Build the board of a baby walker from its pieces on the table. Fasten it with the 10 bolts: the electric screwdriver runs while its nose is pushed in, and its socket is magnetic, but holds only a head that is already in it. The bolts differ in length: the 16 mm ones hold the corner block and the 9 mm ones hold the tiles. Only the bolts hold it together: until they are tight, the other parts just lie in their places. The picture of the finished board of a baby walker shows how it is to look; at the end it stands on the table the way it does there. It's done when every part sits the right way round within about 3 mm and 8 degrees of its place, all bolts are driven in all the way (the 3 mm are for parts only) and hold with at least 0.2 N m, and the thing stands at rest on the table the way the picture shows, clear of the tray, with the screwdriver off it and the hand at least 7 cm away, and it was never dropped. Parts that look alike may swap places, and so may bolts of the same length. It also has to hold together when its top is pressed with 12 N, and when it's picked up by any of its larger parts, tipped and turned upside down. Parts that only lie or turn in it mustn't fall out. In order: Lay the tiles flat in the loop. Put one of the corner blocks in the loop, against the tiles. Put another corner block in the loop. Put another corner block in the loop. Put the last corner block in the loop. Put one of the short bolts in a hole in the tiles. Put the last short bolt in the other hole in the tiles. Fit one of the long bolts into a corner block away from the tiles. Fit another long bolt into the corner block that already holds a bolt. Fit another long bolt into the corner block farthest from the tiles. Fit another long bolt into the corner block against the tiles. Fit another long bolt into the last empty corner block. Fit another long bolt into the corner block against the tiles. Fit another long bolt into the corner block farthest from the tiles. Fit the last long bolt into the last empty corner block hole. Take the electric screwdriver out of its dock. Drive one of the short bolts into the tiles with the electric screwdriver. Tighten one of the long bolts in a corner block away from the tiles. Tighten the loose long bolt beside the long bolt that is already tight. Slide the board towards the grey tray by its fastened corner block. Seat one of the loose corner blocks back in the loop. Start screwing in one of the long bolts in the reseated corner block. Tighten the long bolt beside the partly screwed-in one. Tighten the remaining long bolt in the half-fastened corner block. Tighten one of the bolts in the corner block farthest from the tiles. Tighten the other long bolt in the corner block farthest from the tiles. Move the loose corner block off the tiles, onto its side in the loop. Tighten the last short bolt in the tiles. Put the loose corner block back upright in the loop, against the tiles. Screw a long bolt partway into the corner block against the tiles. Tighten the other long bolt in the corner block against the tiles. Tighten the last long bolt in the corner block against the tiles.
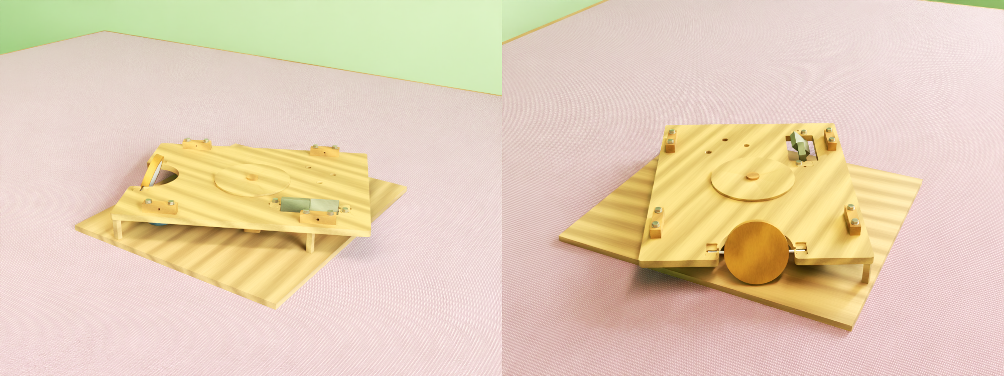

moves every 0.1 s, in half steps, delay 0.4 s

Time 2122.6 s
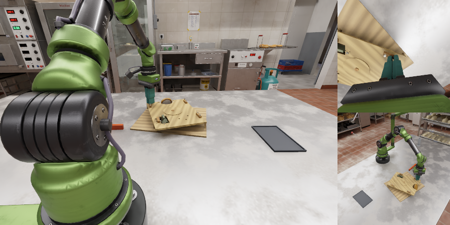C526 R473571416500600500432500574005e462477348

R499500499500562500500
R500498500500544500514
R500498500501524499507
hold
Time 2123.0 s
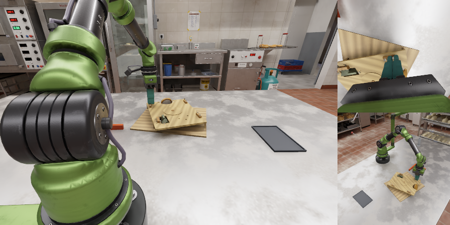C526 R474571415500600500483500599005e458477348

hold
R500500500499496501500
R500502500500482500500
R501502501500466500500
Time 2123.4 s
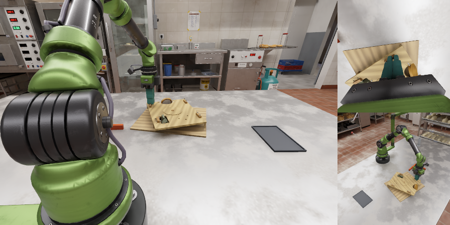C526 R474571415500600500518500598005e455478348

R502500504500446500500
R502498504500432500500
R499498504500424500500
R497500503500422500500
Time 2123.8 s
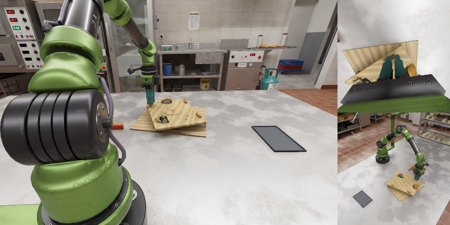C526 R474571415500600500513500599012e456477348

R496500502500422500500
R496500502500424500500
R497500503500424500500
R499500501500422500500
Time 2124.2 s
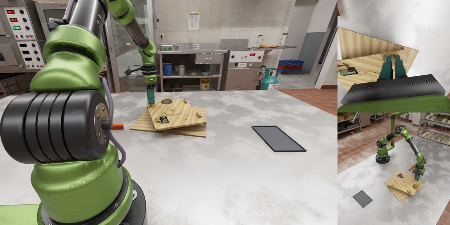C526 R474570415500600500474500597012e459477348

R499500501500422500500
R497500500500422500500
R496500502500422500500
R493500502499422499500
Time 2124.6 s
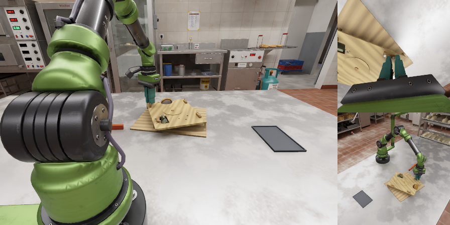C526 R473570416500600500421500562012e463477348

R494500500499424499500
R496500499500424500500
R496502499500422500500
R497502497500422500500
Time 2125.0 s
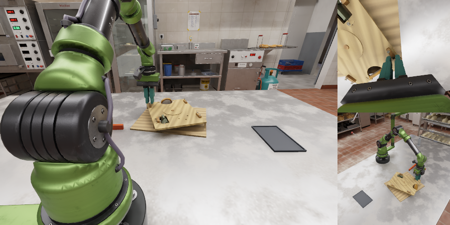C526 R472570416500600500400500509012e467477348

R497500497500422500500
R498498496500422500500
R497500497500422500500
R499500499500424500500
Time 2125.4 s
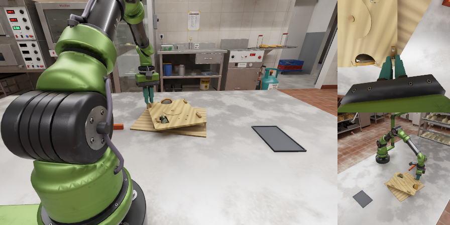C526 R471570416500600500411500454012e470477347

R500500497500424500500
R498500496500422500500
R500500494500422500500
R500500494500422500500
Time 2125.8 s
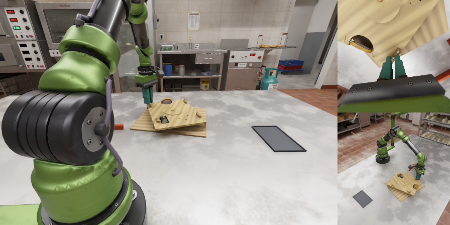C526 R471570416500600500451500413012e474477347

R501500496500424500500
R501500496500426500500
R501500496500438500500
R501500499500456500500
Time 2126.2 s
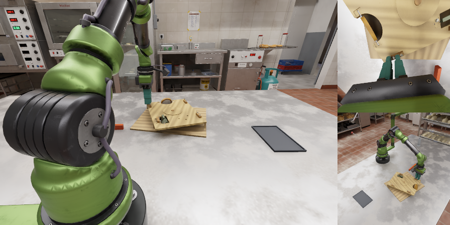C526 R470570415500600500506500400012e477477346

R500500500500476500500
hold
hold
hold
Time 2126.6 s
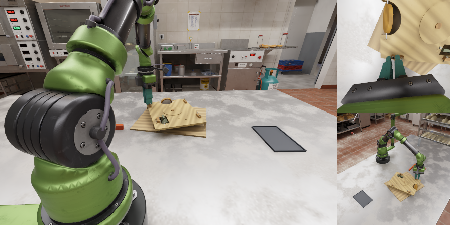C526 R471570414500600500555500417012e481477345

hold
hold
hold
hold
hold
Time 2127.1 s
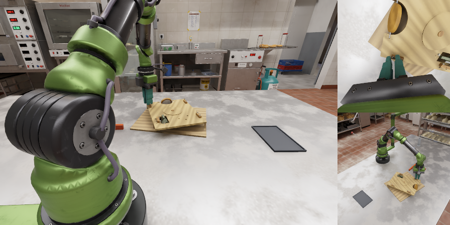C526 R471570414500600500564500423012e481477345

hold
hold
hold
R500500500500500500497
hold
hold
R500500500500500500497
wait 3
R500500500500514500500
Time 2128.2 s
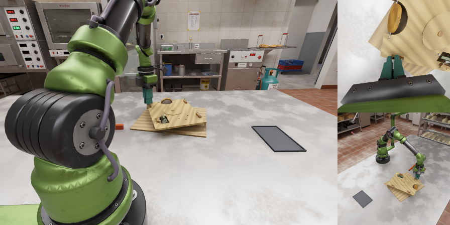C526 R471570414500600500564500423008e481477345

R499500501500532500508
R499500501500552500500
R499500501500568500500
R497500503500576500500
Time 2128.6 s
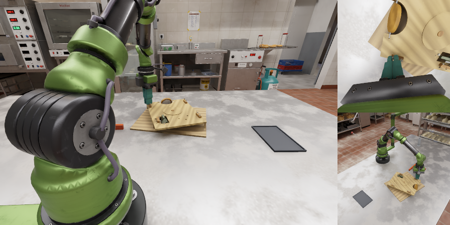C526 R471570414500600500564500423005e481477345

R499500501500578500500
R500500503500578500500
R502500504499576501500
R502500504499576501500
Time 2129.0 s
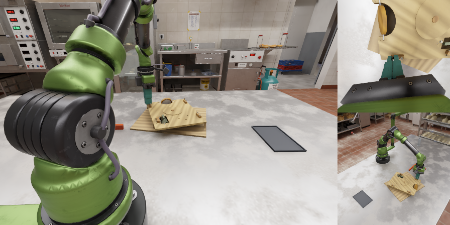C526 R471570414500600501533501406005e479477345

R503502503500578500500
R503500503500578500500
R503500503499578499500
R503500503499578499500
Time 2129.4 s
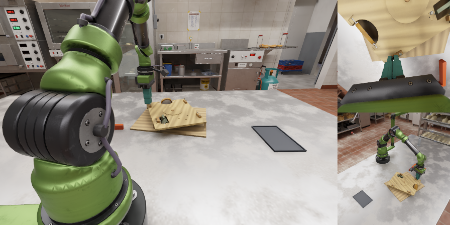C526 R470570415500600500477500403005e475476346

R503500503500578500500
R504502501500578500500
R503502500500576500500
R503502500500576500500
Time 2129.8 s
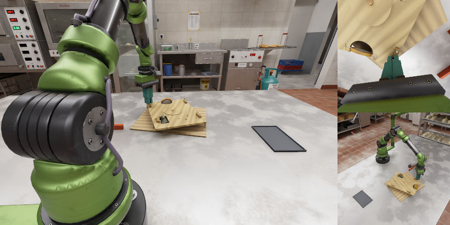C526 R471570416500600500428500431005e472477347

R506500500500578500500
R506500500500578500500
R506500500500578500500
R506500500501578499500
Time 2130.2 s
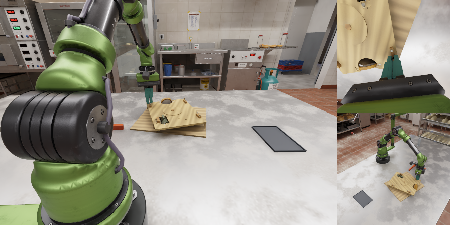C526 R472570416500600500402500481005e468477348

R506500500501576499500
R504500498500576500500
R504500498500578500500
R503500497500578500500
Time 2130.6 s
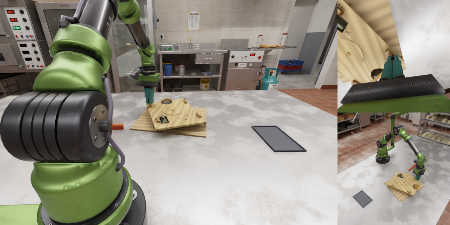C526 R473570416500600500407500538005e465477348

R503500497501578499500
R501500499501578499500
R500500497500574500500
R500500497500562500500
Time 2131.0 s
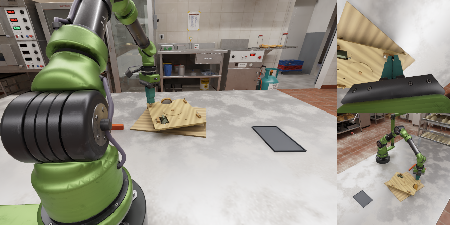C526 R473570416499600500443500582005e461477348

R498500496500546500515
R499500499500526500506
hold
hold
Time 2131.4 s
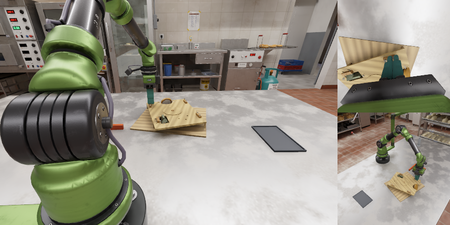C526 R474570415500600500496500600005e457477348

R500500500500500500500
R500502497500500500497
R500500500500498500500
R500500500500486500500
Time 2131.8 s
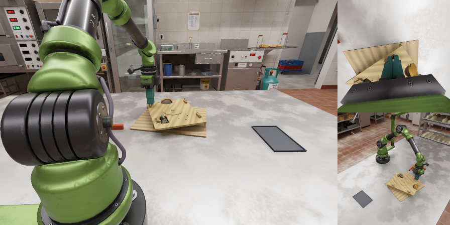C526 R474570415500600500518500598012e455477348

R500500500500468500500
R501500501500448500497
R500500506500432500500
R500500506500424500500
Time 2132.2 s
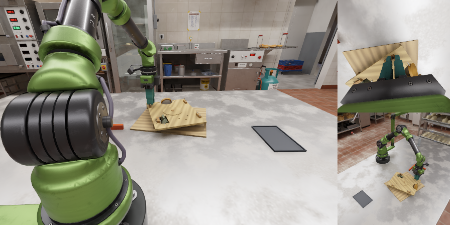C526 R474571414500600500518499598011e455477348

R499502504500422500508
R497500503500422500500
R497500503499424499500
R499500504499424499500
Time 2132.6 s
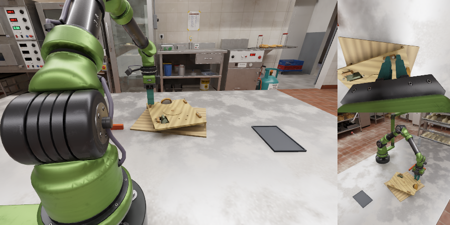C526 R474571415500600500482500598016e458477348

R497500503500422500500
R497500503500422500500
R496500502500422500500
R494500500500422500500
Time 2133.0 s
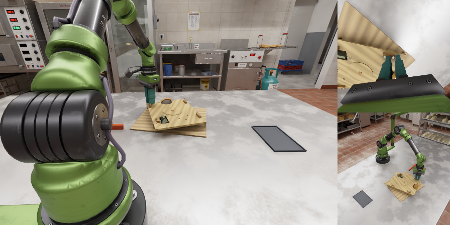C526 R473571416500600500432500573014e462477348

R496500499500424500503
R496500499500424500500
R496500499500422500500
R497500500500422500500
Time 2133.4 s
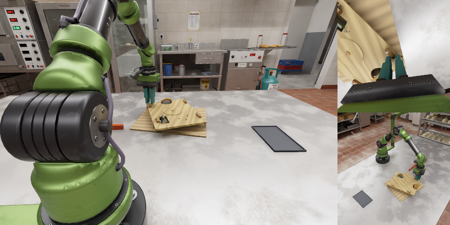C526 R473571416501600500405500531014e465477348

R499500499499422499497
R497500497499424499500
R497500497500424500500
R497500497500422500500
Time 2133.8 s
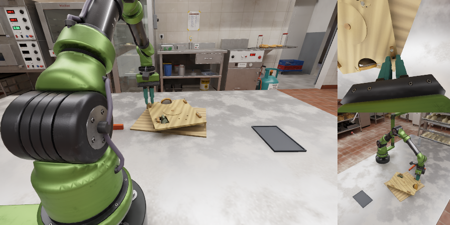C526 R472571416500600500405500468017e469477347

R497498497500422500500
R497498494500422500500
R498500496500422500500
R498500496500422500500
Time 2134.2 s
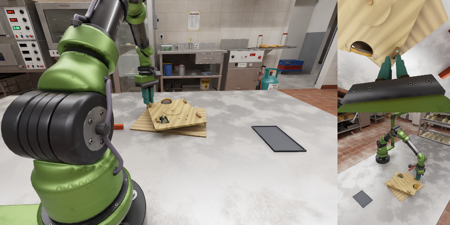C526 R471571416500600500438500422016e472477347

R498500496500424500500
R501498496500424500503
R501498496500424500500
R503500497500436500500
